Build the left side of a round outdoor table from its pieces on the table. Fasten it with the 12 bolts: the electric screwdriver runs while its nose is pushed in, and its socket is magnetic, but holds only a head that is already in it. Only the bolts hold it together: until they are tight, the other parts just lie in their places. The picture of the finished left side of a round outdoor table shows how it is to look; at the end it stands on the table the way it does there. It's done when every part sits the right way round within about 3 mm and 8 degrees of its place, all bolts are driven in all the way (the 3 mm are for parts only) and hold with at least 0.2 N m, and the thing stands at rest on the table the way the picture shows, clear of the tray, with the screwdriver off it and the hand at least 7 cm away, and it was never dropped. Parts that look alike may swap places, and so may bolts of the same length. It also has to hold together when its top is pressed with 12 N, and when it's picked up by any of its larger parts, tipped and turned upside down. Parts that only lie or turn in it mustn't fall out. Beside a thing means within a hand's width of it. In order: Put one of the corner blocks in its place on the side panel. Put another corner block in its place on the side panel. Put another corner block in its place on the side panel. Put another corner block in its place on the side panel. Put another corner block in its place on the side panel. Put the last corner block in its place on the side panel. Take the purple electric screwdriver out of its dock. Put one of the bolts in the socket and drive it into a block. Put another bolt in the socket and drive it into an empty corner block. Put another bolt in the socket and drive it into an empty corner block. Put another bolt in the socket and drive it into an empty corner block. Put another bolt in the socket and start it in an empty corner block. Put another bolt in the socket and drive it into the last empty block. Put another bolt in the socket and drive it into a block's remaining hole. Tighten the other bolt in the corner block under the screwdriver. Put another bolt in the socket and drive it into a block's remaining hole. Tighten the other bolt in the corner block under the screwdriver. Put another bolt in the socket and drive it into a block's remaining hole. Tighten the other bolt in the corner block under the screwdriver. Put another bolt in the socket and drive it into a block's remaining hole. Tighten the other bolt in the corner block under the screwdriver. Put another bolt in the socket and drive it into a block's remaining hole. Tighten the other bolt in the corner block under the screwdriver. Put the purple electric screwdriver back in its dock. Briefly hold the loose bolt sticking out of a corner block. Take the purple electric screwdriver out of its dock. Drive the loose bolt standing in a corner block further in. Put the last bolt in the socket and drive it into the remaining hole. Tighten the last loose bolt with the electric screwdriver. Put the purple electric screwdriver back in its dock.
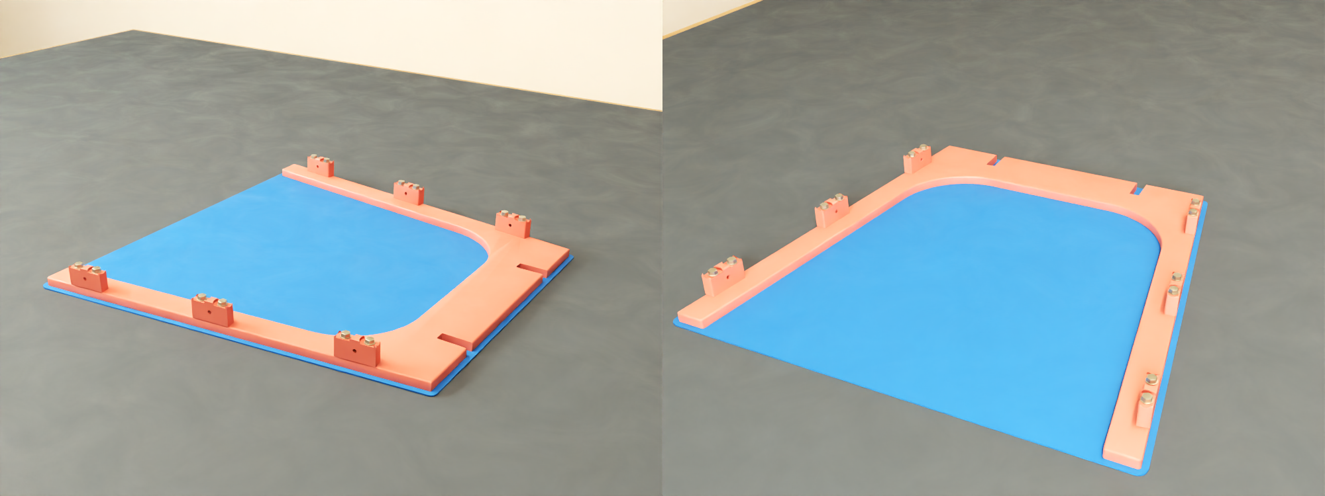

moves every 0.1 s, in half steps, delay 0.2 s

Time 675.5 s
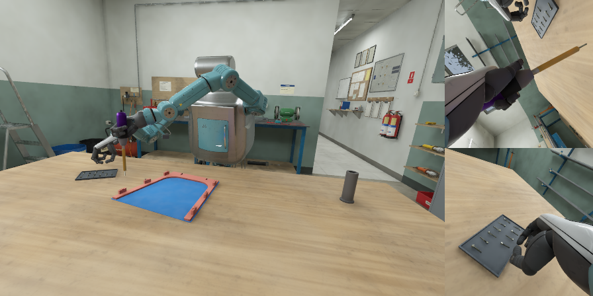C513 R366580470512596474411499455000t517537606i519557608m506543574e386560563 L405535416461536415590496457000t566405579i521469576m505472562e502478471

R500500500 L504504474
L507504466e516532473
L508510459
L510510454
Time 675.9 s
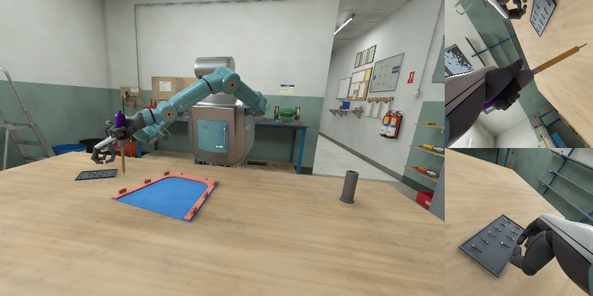C513 R366580470512596473411499455000t517537606i519557608m506543574e385560563 L405536412461536415590496457000t566405579i521469576m505472562e504483466

L508514459502500499500
L508508468
L504506481
L503508488
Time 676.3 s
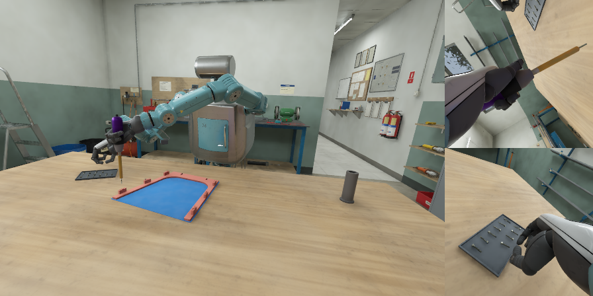C513 R366580470512596474411499455000t517537606i519557608m506543574e386560563 L407539403461537415590496457000t566405579i521469576m505472562e507492462

hold
L502502499
L499500503
hold
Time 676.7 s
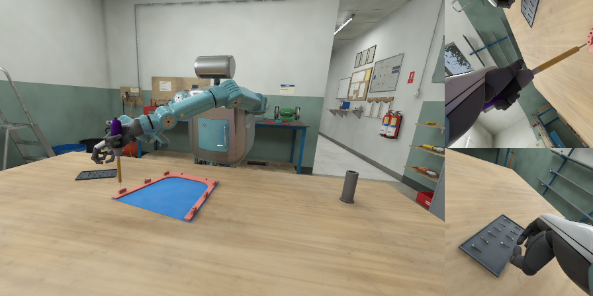C513 R366580470512596474411499455000t517537606i519557608m506543574e386560563 L408540400461537415590496457000t566405579i521469576m505472562e508495461

hold
hold
hold
hold
